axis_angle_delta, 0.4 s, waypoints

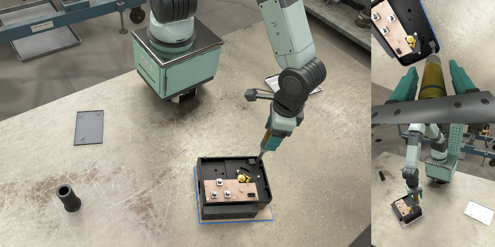R 471 -11 220, 1 4 -100, -70 71 2, 60. Camera 662 -489 829, -46 40 -80, 57 82 8

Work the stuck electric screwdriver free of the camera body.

position: 0.0 0.0 0.5
